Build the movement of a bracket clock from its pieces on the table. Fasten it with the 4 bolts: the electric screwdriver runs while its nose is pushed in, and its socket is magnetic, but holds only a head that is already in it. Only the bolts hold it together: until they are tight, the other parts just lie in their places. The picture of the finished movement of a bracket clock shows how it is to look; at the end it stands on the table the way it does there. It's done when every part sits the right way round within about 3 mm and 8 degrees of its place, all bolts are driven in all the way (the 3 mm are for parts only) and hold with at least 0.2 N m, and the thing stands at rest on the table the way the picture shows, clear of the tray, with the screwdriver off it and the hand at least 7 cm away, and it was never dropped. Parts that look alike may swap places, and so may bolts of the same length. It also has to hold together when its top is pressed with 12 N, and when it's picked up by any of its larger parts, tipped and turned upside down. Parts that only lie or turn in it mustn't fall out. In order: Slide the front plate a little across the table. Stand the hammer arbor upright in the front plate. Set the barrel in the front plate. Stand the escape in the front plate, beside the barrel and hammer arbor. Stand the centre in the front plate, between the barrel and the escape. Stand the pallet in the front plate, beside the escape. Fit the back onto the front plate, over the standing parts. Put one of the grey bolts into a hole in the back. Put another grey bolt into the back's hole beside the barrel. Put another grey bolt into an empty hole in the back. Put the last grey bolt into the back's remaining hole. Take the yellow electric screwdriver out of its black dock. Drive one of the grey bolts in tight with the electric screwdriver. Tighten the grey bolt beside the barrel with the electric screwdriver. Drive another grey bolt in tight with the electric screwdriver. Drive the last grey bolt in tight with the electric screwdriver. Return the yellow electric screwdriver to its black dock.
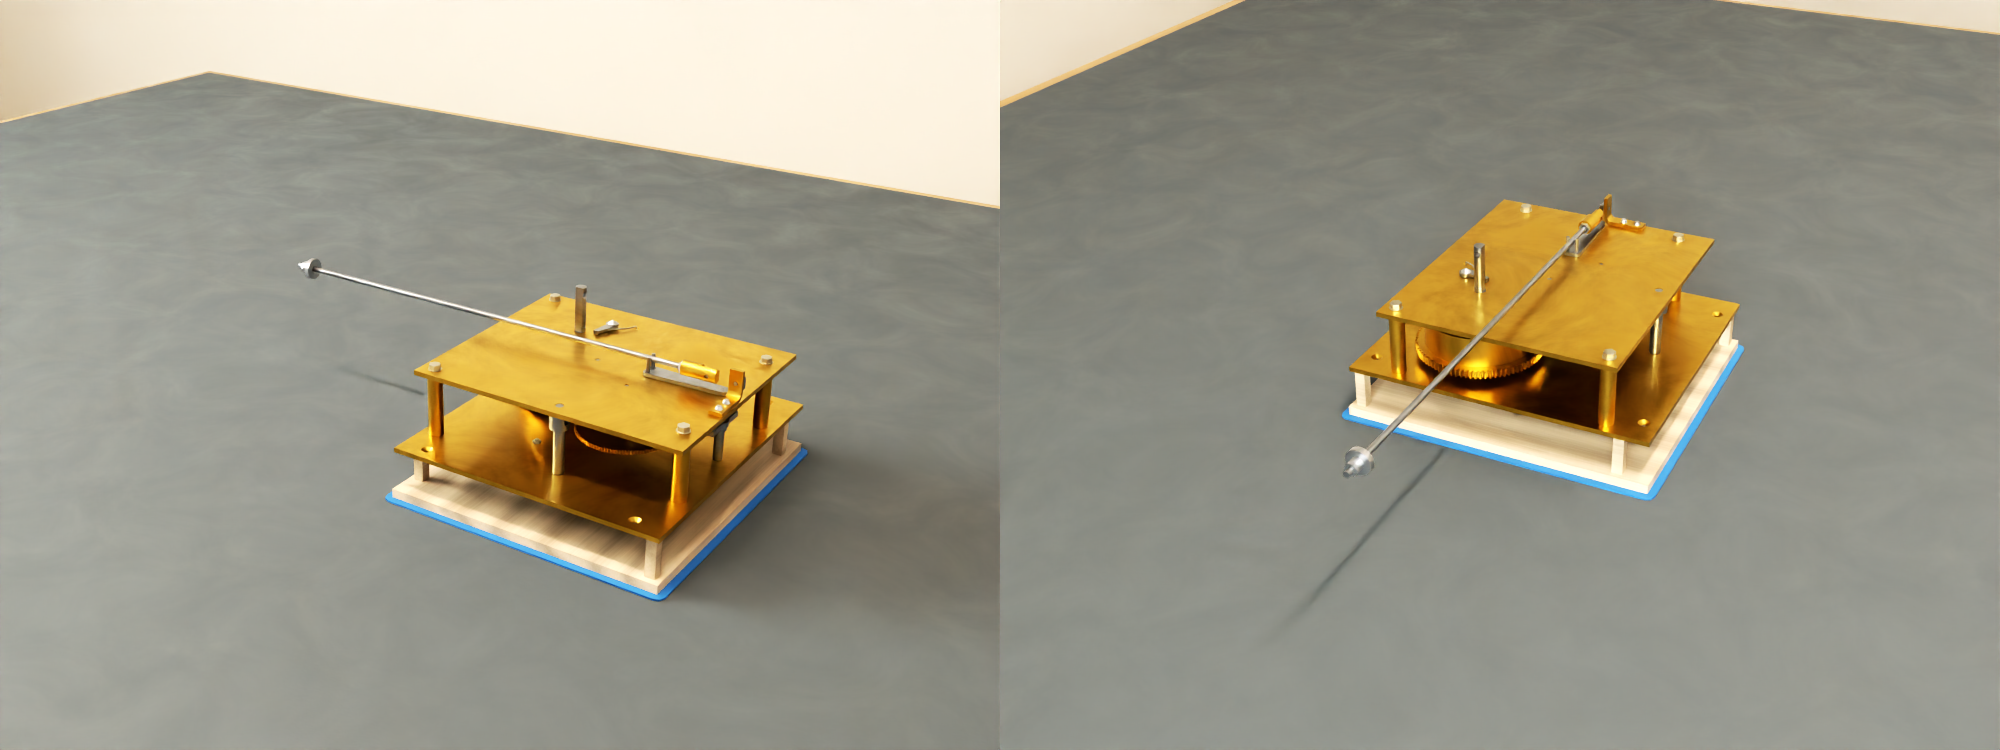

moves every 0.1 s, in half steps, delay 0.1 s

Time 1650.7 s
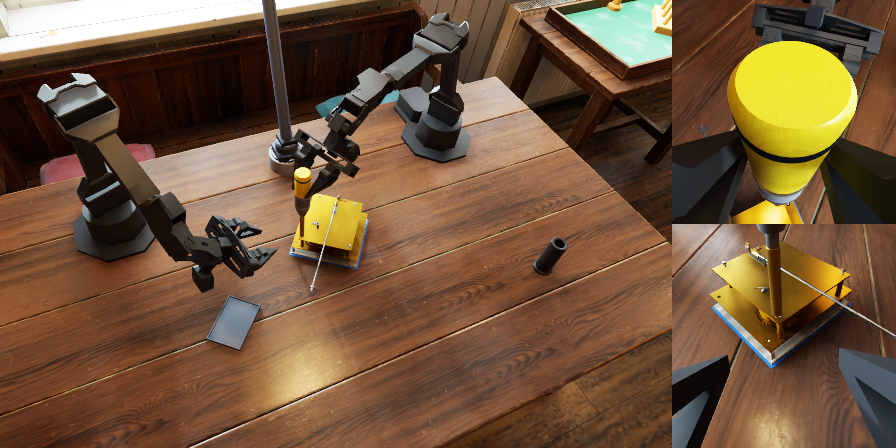C552 R481717408566557549556506417059 L497688421448563443422492562033

hold
hold
hold
hold
hold
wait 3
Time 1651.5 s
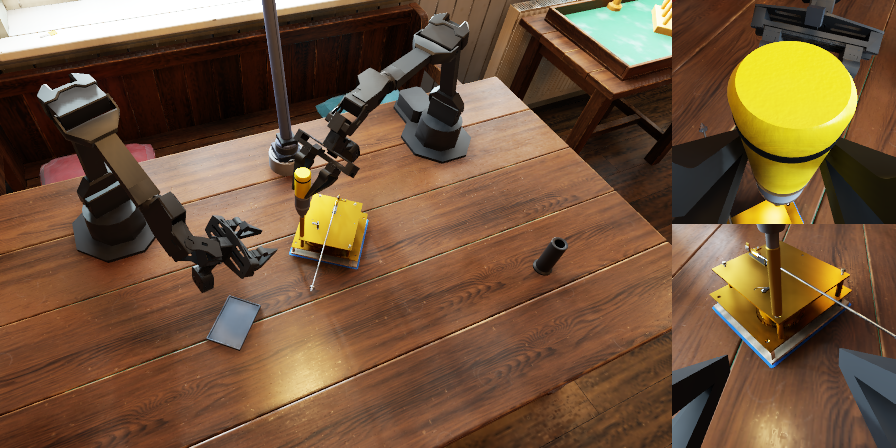C552 R481717408566557549556506417059 L497688421448563443422492562033

hold
hold
hold
hold
hold
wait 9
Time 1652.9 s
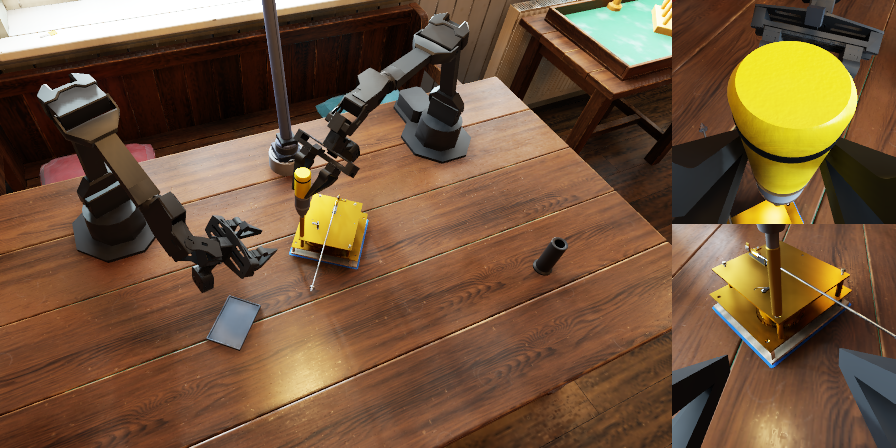C552 R481717408566557549556506417059 L497688421448563443422492562033

hold
hold
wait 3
L498472499495500505500
L501452502491500508500
L505428505487500511500
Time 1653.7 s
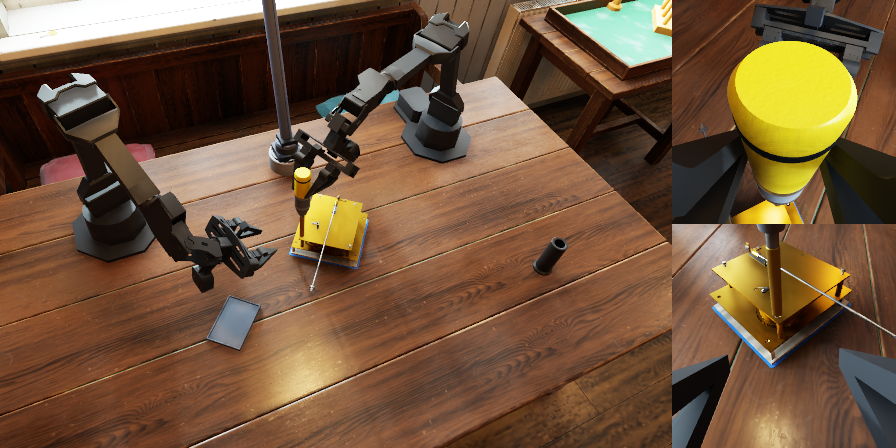C552 R481717408566557549556506417059 L497688421448563443422492562033

L507422506
hold
L503434505489500509500
L501448502491500508500
L499452502
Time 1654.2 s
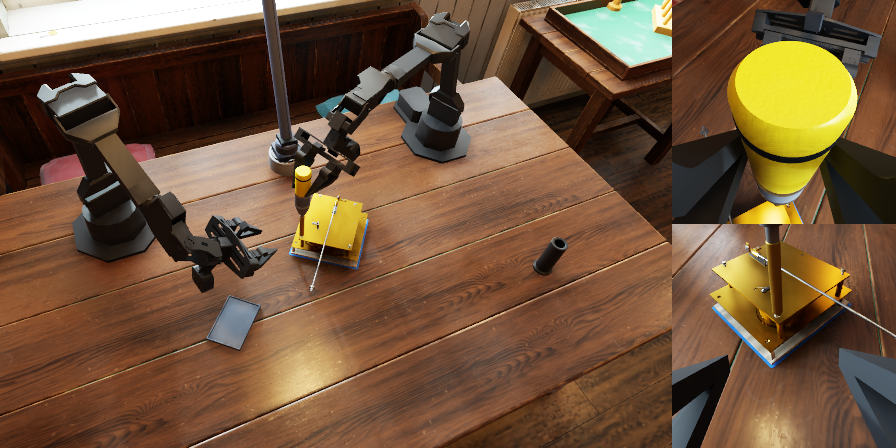C552 R481717408566557549556506417059 L497687421448563442422492562033

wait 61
L499456502
L498468501495500505500
L494478498495500503500
L494484498497500503500
L494486498498500501500
L494480498
hold
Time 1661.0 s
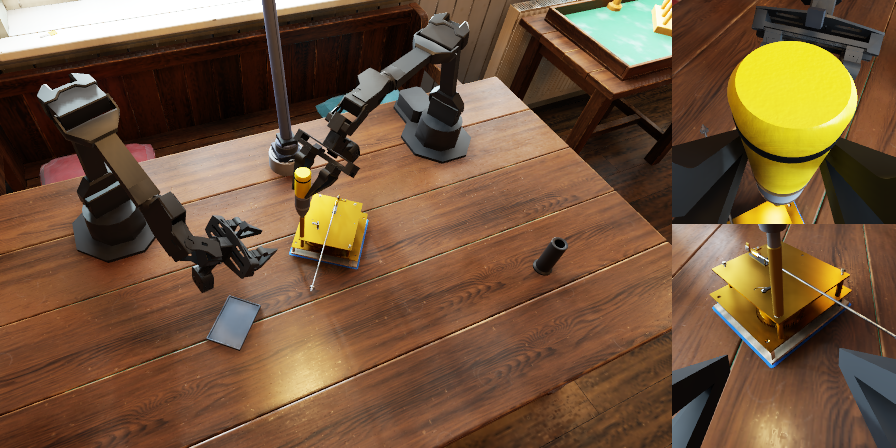C552 R481717408566557549556506417059 L497688421448563442422492562033

hold
hold
hold
hold
hold
hold
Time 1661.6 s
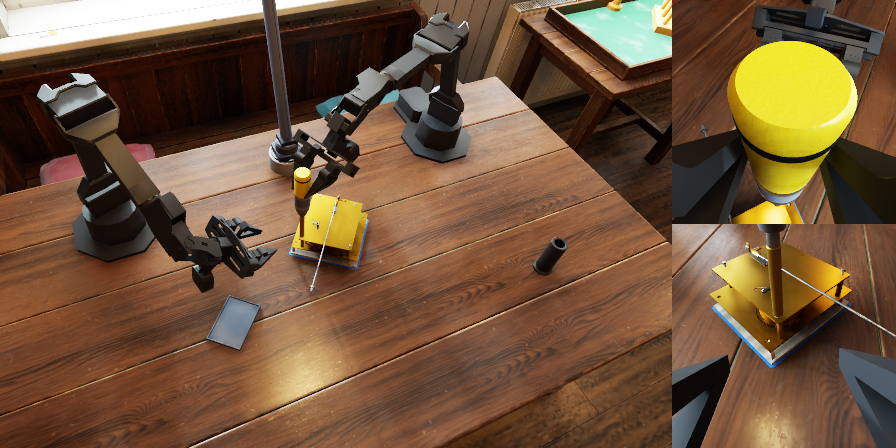C552 R481717408566557549556506417059 L496688421449563442422492562033

hold
hold
hold
hold
hold
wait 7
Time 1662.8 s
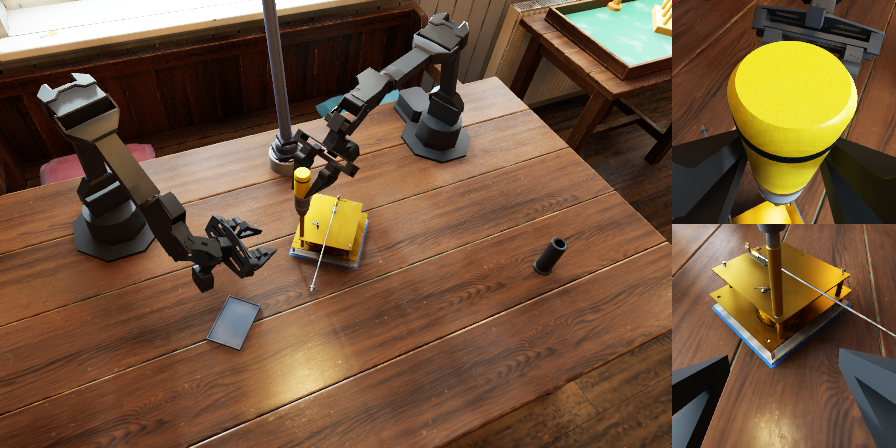C552 R481717408566557549556506417059 L496688421449563442422493562033

hold
hold
hold
hold
hold
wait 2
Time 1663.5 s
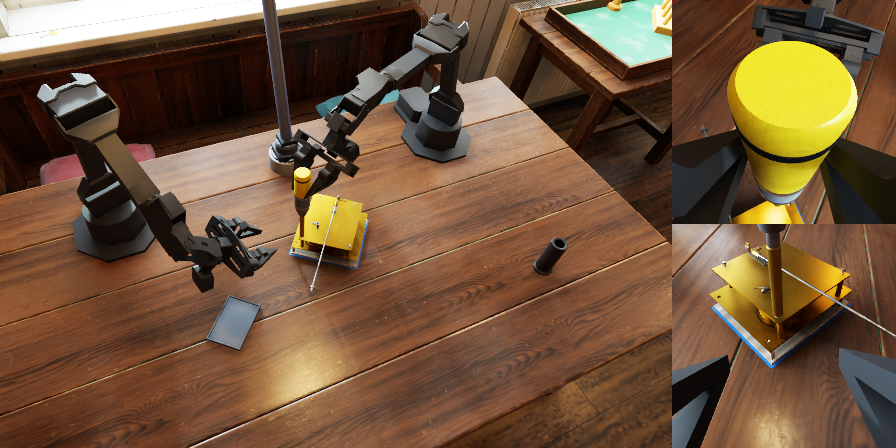C552 R481717408566557549556506417059 L496688421449563442422493562033

hold
hold
hold
hold
hold
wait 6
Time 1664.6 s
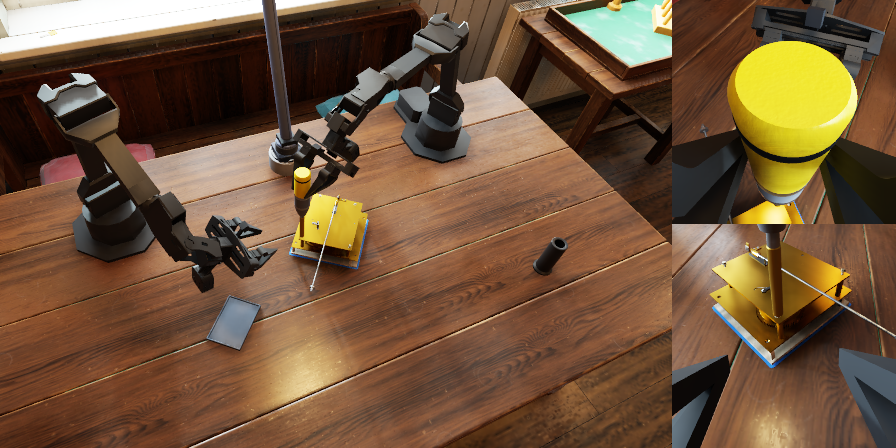C552 R481717408566557549556506417059 L496688421449563442422493562033

hold
hold
hold
hold
hold
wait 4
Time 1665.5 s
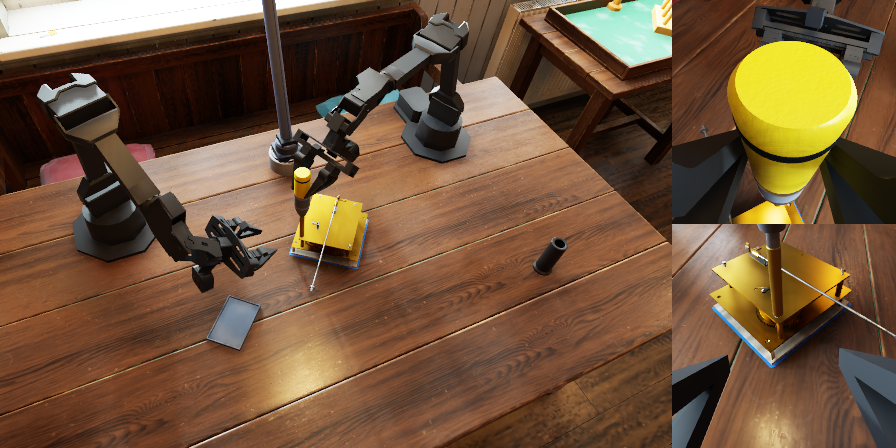C552 R481717408566557549556506417059 L496688421449563442422493562033

hold
hold
hold
hold
hold
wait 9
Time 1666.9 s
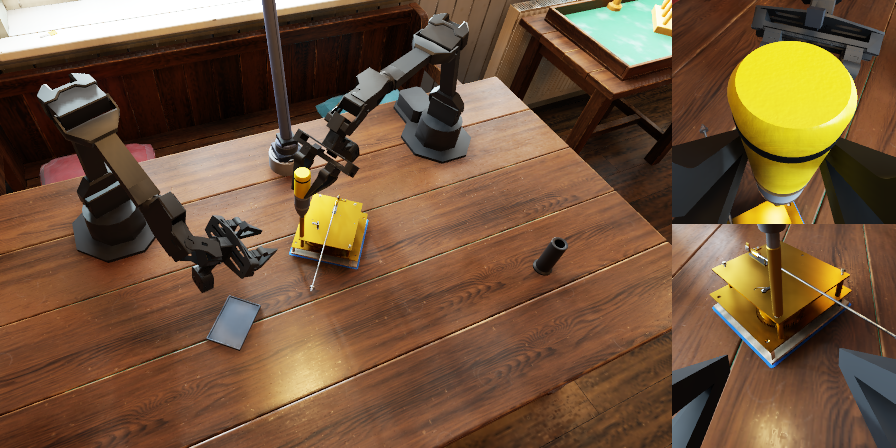C552 R481717408566557549556506417059 L496688421449563442422493562033

hold
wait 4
L496480499
L499484498497500503500
L500490494498500501500
L500498494500500500500
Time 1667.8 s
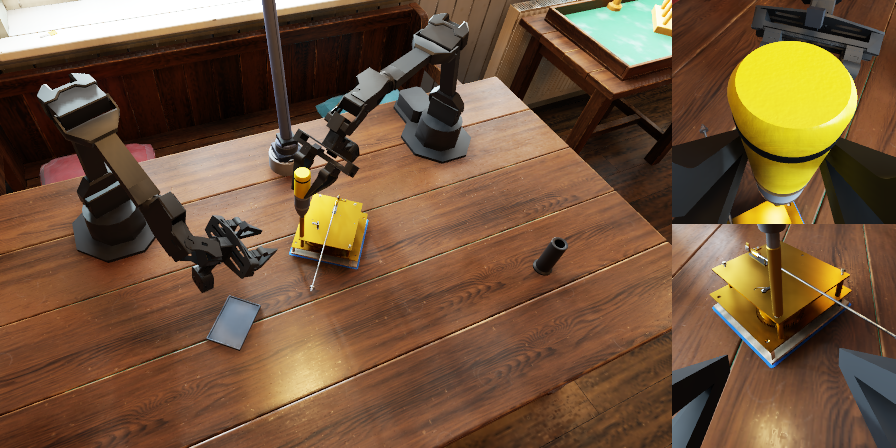C552 R481717408566557549556506417059 L496688421449563442422493562033

L500506494
L502512494502500499500
L501518496503500497500
L501524496504500495500
L503530497506500493500
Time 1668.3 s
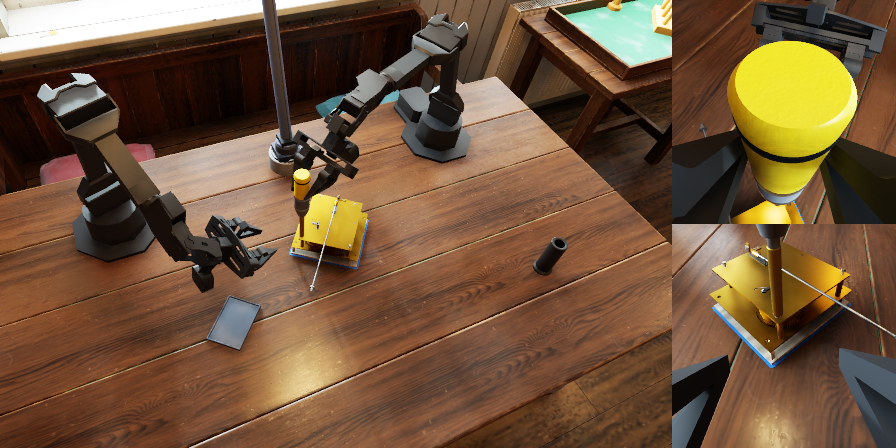C552 R481717408566557549556506417059 L496689420449564443422492562033

L503538497
L503546497507500491500
hold
hold
L503546497
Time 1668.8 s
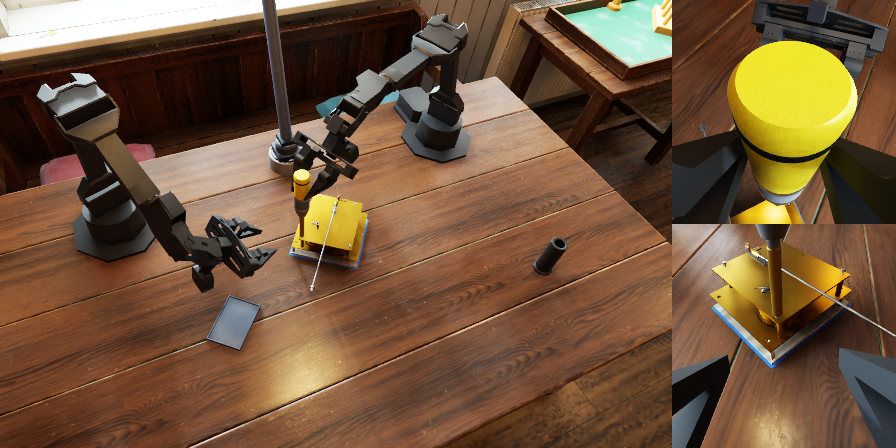C552 R481717408566557549556506417059 L496689420449564443421492561033

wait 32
L503544497
L501518496503500497500
L497492495498500501500
L497484497497500503500
hold
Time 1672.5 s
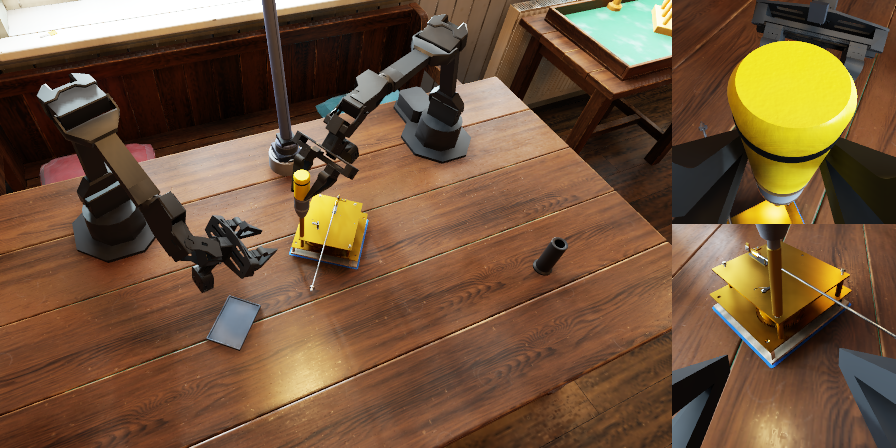C552 R481717408566557549556506417059 L496689420449564443421492561033

L497484497
hold
hold
L497486497
hold
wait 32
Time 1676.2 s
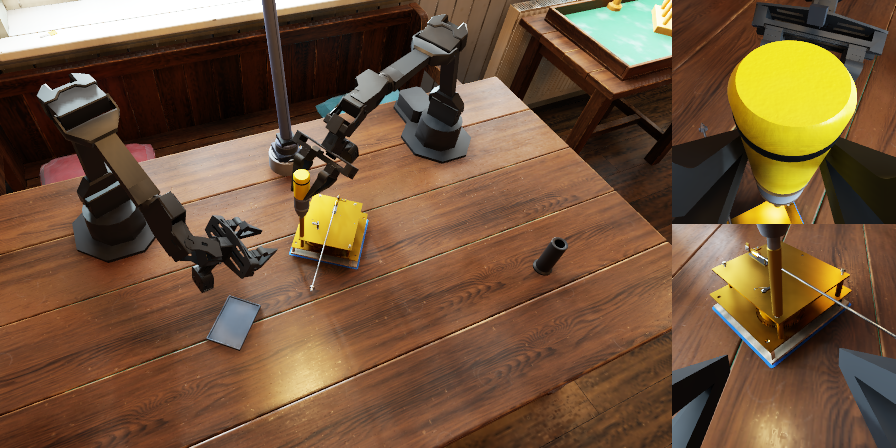C552 R481717408566557549556506417059 L496688420449564443421492561033

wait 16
L497488495
L498490493498500501500
L498496493500500500500
L500506494
L502514494502500499500
L503522497503500497500
